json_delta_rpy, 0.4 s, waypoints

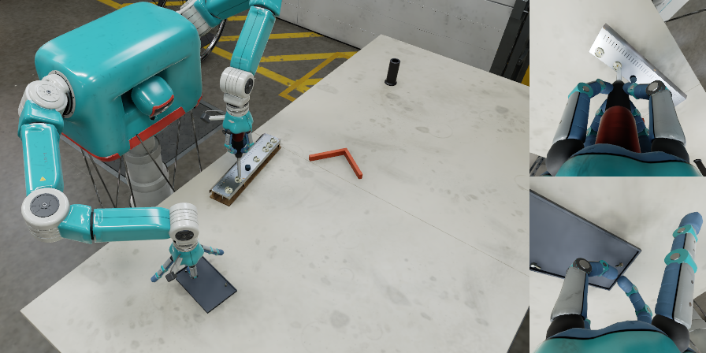R 474 -248 23, -13 6 -99, -90 40 14, 5, tips 0 -9 111, 92 0 112, 0 9 111, -92 0 112. L 376 73 167, 1 -3 -100, -100 0 -1, 22, tips 0 19 121, 18 0 122, 0 -17 121, -18 0 121. Base. Camera 1098 -713 1091, -45 56 -70, 78 63 0

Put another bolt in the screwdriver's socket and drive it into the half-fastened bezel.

{"right": {"position": {"x": -0.2, "y": 0.1, "z": 0.4}, "thumb": {"thumb_x": 0.0, "thumb_y": -0.4, "thumb_z": -0.6}, "index": {"index_x": 3.9, "index_y": 0.0, "index_z": -3.9}, "middle": {"middle_x": 0.0, "middle_y": 0.6, "middle_z": -0.7}, "ring": {"ring_x": -3.7, "ring_y": 0.0, "ring_z": -4.1}}, "left": {"position": {"x": 0.1, "y": 0.3, "z": -3.6}, "grip": 0.06, "thumb": {"thumb_x": -1.0, "thumb_y": -22.0, "thumb_z": -14.0}, "index": {"index_x": -31.0, "index_y": 4.0, "index_z": -23.0}, "middle": {"middle_x": -4.0, "middle_y": 30.0, "middle_z": -22.0}, "ring": {"ring_x": 32.0, "ring_y": 3.0, "ring_z": -23.0}}, "base": {"forward": -0.2, "left": 0.0, "turn_left": 0.0}}
